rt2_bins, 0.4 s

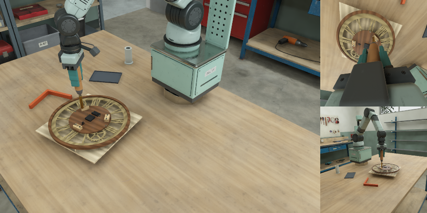R 456 -144 208, 0 -2 -100, -76 -65 1, 34. Camera 889 698 791, -57 -54 -62, -70 71 2

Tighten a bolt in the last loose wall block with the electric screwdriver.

0 128 128 128 128 128 128 254
